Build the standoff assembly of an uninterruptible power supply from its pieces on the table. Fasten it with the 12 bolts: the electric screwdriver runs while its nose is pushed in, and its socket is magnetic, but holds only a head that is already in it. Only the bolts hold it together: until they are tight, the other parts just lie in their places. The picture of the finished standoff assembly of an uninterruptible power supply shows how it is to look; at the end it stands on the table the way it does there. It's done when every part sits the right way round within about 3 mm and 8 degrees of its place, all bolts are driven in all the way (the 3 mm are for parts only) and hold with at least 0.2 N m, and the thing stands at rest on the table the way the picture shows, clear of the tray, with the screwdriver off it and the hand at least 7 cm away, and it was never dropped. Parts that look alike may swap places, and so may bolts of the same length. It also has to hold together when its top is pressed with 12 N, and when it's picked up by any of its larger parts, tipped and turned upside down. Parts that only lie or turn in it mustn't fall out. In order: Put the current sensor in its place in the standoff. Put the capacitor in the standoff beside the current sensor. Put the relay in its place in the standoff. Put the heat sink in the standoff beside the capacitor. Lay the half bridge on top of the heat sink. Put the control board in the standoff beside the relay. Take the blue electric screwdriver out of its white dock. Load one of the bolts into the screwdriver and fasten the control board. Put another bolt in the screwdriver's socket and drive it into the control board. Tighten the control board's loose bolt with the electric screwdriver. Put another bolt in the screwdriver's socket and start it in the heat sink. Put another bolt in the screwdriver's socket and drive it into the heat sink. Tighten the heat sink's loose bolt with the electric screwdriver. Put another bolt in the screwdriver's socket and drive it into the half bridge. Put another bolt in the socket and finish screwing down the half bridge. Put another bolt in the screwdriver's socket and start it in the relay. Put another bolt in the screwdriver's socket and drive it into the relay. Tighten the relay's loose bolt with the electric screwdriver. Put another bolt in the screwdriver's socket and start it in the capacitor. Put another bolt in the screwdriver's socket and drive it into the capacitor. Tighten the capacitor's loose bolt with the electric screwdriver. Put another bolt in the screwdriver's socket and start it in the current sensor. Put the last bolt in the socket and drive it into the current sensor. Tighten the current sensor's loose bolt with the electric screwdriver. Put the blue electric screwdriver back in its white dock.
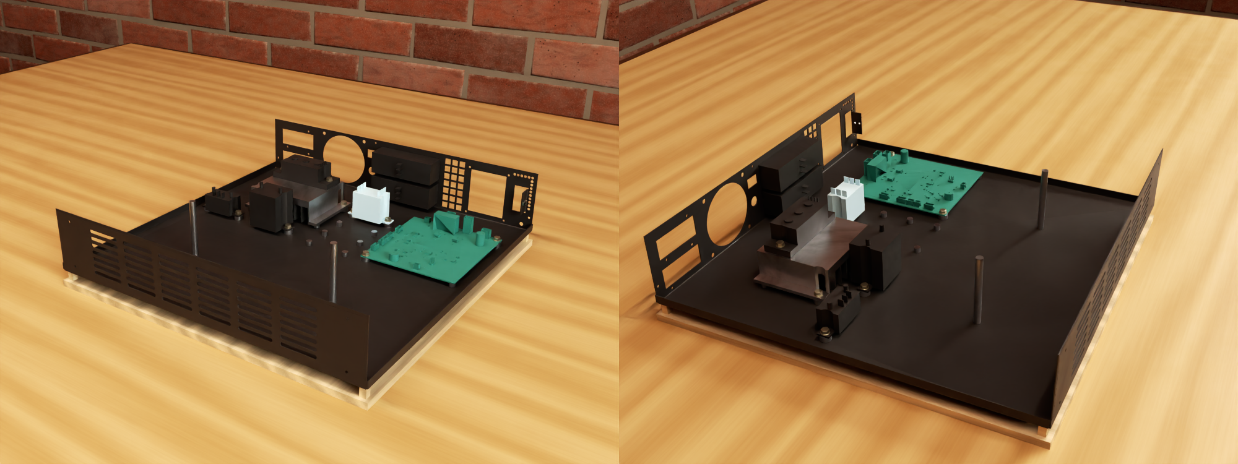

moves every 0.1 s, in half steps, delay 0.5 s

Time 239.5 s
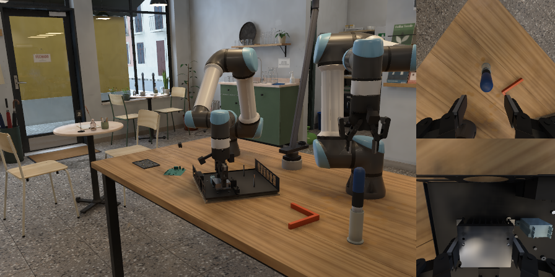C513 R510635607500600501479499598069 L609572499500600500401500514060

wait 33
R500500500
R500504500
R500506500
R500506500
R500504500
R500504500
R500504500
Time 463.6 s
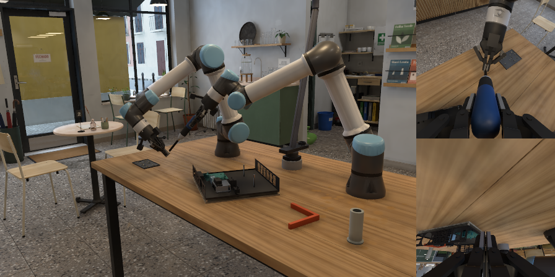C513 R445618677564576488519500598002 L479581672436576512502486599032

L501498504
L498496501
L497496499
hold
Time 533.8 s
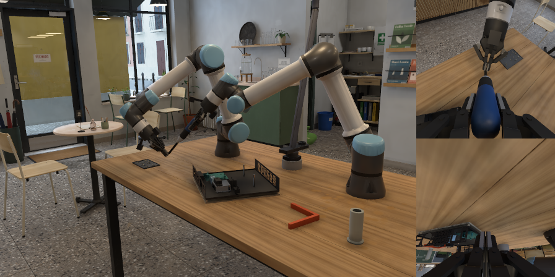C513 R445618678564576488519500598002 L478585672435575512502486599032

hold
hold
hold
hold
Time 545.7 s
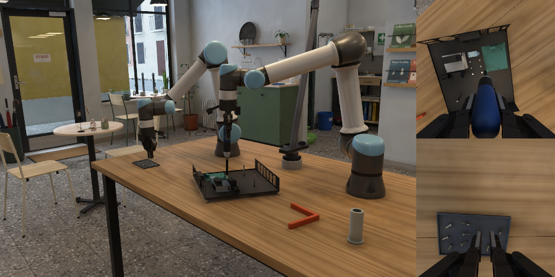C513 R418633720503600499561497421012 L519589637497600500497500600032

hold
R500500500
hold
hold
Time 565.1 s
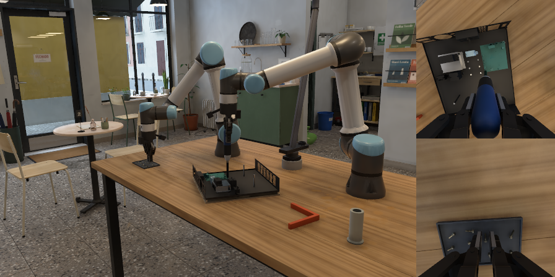C513 R417638721500600500553500415012 L520593638497600500497500600032

L500502500
L500498500
L500498500
hold
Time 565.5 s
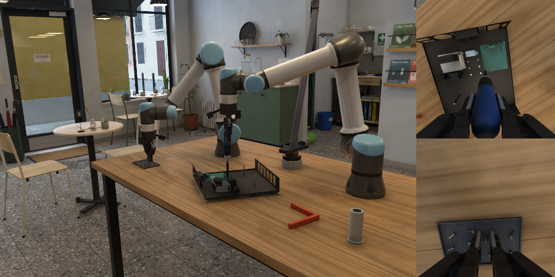C513 R417638721500600500553500415012 L520593638497600500497500600032

hold
hold
hold
hold
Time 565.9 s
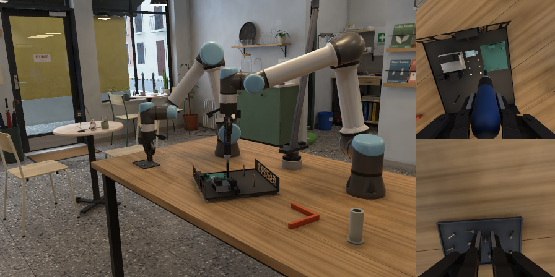C513 R417638721500600500553500415012 L520593638497600500497500600032

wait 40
L500498500
L500492500
L500482500
L498470501
L494464506499500504500
L484462514501500510500
L469466526503500516500
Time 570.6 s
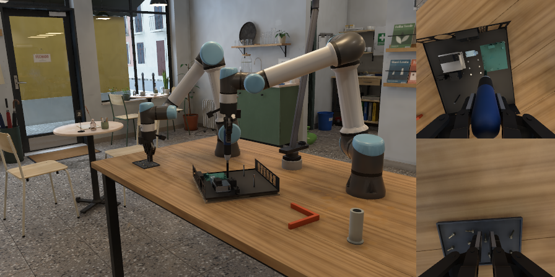C513 R417638721500600500553500415012 L520593638497600500497500600032

L456472539506500523500
L444480551507500532500
L433482562508500540500
L428486568508500542500
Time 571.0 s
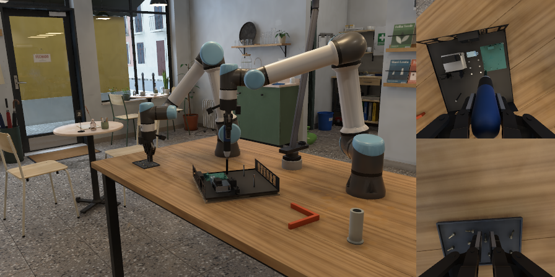C513 R417638721500600500553500415012 L519588638496600500497500600032

L428484568509500544500
L430488565508500542500
L433492562507500538500
L441500550507502532500
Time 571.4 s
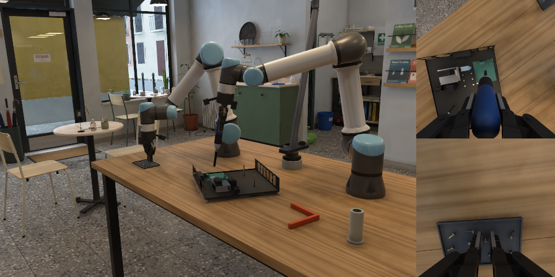C513 R417638721500600500553500415012 L510582647479598503497496600032

L451506536507502525500
L462510526504500518500
L474512516501500510500
L485510505
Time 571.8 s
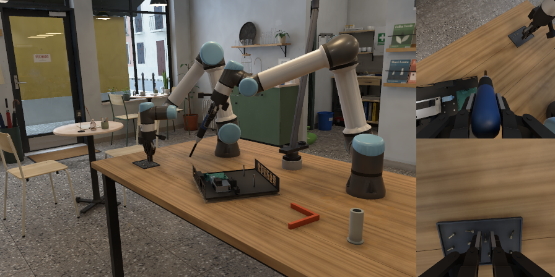C513 R417638721500600500553500415012 L494579661451587508499490600032

L492506501501500502500
hold
hold
L500498500
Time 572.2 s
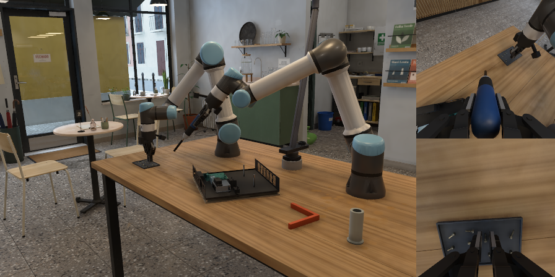C513 R417638721500600500553500415012 L483580670436576511502487599032

hold
hold
L500498500501500502500
hold
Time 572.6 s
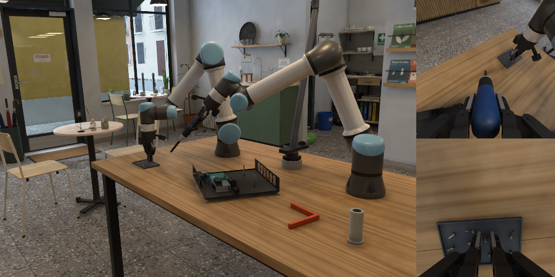C513 R417638721500600500553500415012 L481582671435575512502486599032

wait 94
R498500501503500503500
R496498501509498507500
R493498505517496511500
R489496506525494517500
R487498507529492522500
R487498507531492521500
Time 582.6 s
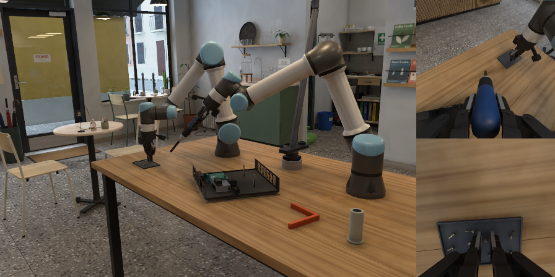C513 R417638721500600500553500415012 L481582671435575512502486599032

R490500508527494518500
R491500505524494515500
R494502502517496511500
R498504501508498506500
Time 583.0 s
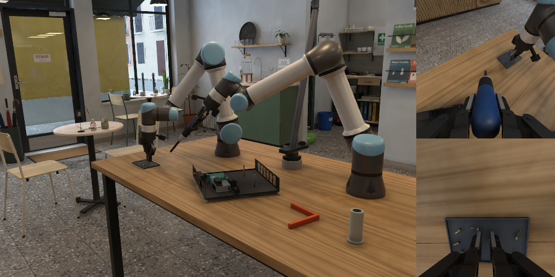C513 R415637722491599512555515418012 L481582671435575512502486599032

R501508502
R500508500
R500506500
R499504498
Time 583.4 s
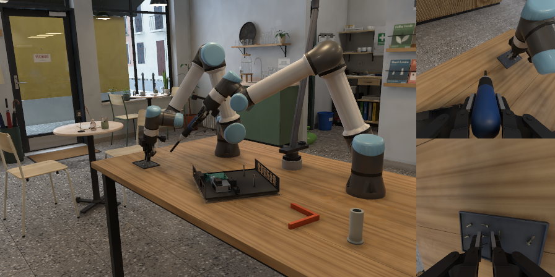C513 R413637724477593530556538426012 L481582671435575512502486599032

R502502495
R506500494
R506500492
R506500492
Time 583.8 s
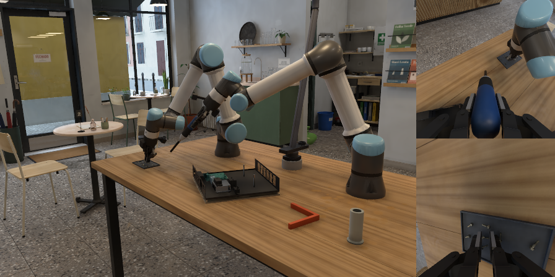C513 R412638724474591533555542428012 L481582671435575512502486599032

R506500492
R506500492
hold
R502500499
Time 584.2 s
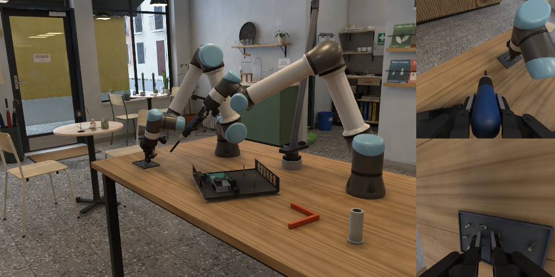C513 R413639723474591533555542428012 L481582671435575512502486599032

R501496502
R499492503
R499488503497496497500
R502488499492488490500
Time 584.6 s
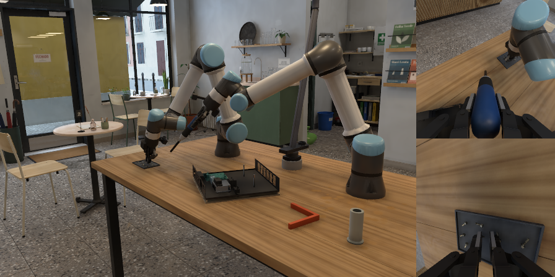C513 R414639721474591533555542428012 L481582671435575512502486599032

R506494498486476477500
R509502497479466469500
R511506496474460467500
R511504496473460471500
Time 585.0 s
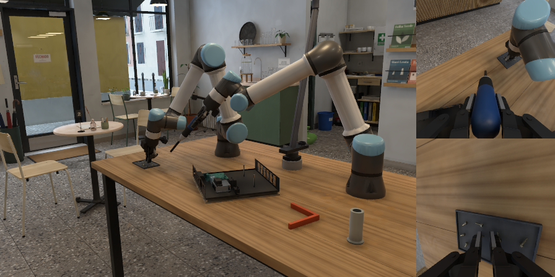C513 R414638721474591533555542428012 L481582671435575512502486599032

R509504497477468476500
R506502498481476483500
hold
R503500501
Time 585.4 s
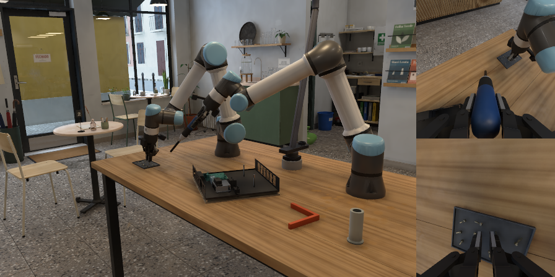C513 R415637721484597520572525436012 L481582671435575512502486599032

hold
R500500500
hold
hold
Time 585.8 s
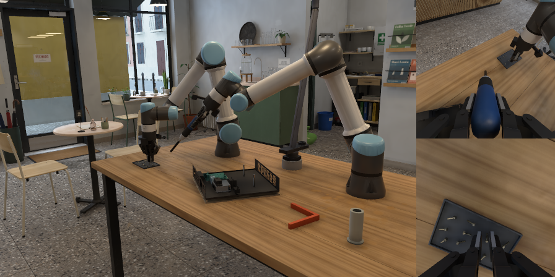C513 R417638720499600501589502454012 L481582671435575512502486599032

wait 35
R500500500500500500497
R500502500500506500506
R499506498500512500500
R501508497500510500500
R502508499
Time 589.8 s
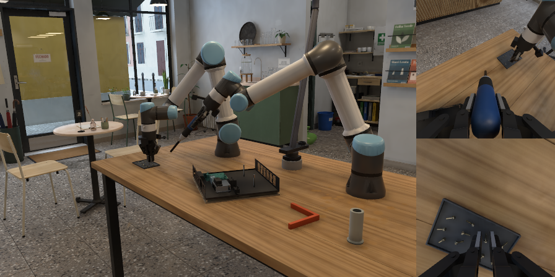C513 R418638720500600500589500455012 L481582671435575512502486599032

R500508500
R500508500
R500508500
R500506500
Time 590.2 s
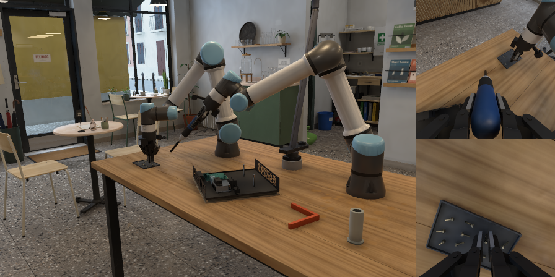C513 R418638720500600500587500450008 L481582671435575512502486599032

R500504500
R500504500500500500495
hold
R500504500500500500494
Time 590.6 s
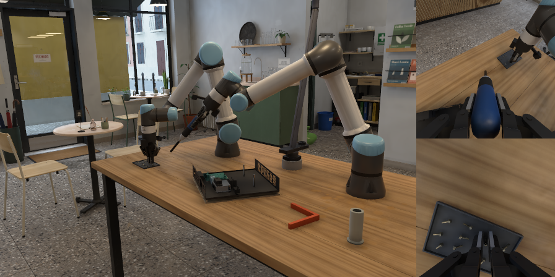C513 R418640720500600500586500449008 L481582671435575512502486599032

hold
hold
hold
hold
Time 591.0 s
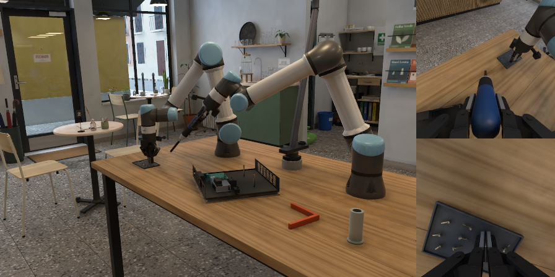C513 R418640720500600500586500449001 L481582671435575512502486599032

R500500500
R500494500
R502486499499496498500
R504478494499492496500
R510474486498484494500
R514472478497472491500
R519474470495460485500
R525478462491452482500
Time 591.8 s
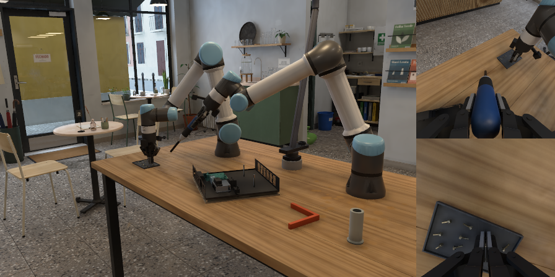C513 R418639720500600500586500450002 L481582671435575512502486599032

R527480457488444479500
R528482454486440477500
R528484452482442479500
R528484452480442479500
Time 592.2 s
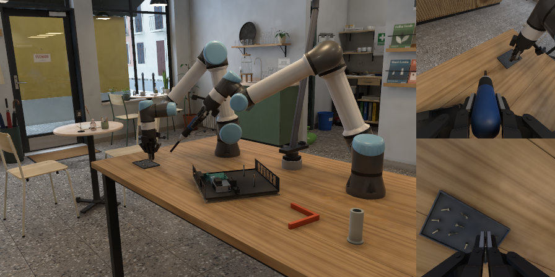C513 R420634716505600499593494465002 L481582671435575512502486599032

R530484453478442480500
R530482453474442481500
R530482453472444480500
R530482451470444481500
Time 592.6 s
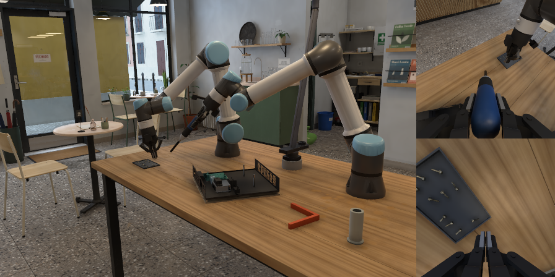C513 R426630707522598496597479508002 L481582671435575512502486599032

R530484451468446482500
R530482451466448480500
R528484454466452480500
R525484457464454483500
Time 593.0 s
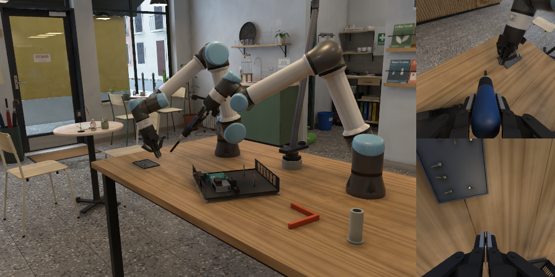C513 R433626696537593493580472553002 L481582671435575512502486599032

R523486462468460486500
R517488471473470490500
R512492479483482493500
R506496487490490495500
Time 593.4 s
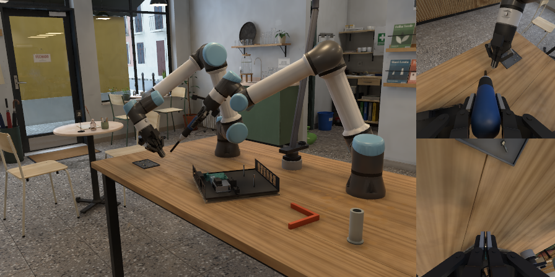C513 R440622686553584490548480585002 L481582671435575512502486599032

R502498495
R500500500497498499500
R498498501
hold
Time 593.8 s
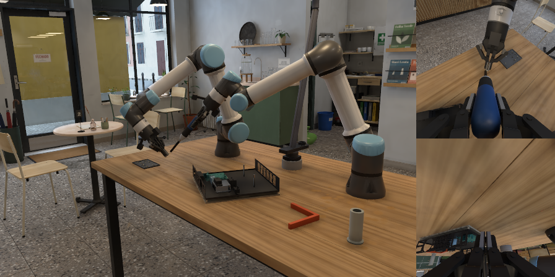C513 R444619678563577488522497598002 L481582671435575512502486599032

hold
hold
hold
hold
